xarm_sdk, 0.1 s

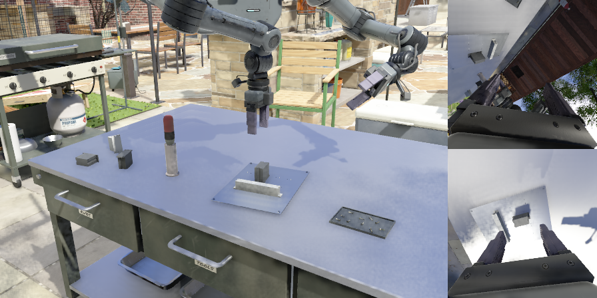R 190 61 184, 1 -1 -100, -81 58 -1, 71. L 270 347 291, 44 -83 -36, 68 5 73, 91. Base. Camera 1456 -134 601, -93 6 -36, 8 100 -3
right.set_servo_cartesian([189.8, 61.1, 184.2, -179.4, 0.1, -125.7])
right.set_gripper_position(643)
left.set_servo_cartesian([270.2, 347.2, 290.7, 116.1, 35.8, 43.8])
left.set_gripper_position(820)
base.move(0.0, 0.0, 0.0)

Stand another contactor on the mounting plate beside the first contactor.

right.set_servo_cartesian([189.3, 61.5, 184.2, -179.4, 0.1, -125.7])
left.set_servo_cartesian([269.7, 347.7, 290.9, 116.2, 35.8, 43.9])
base.move(-24.1, 13.0, -5.6)
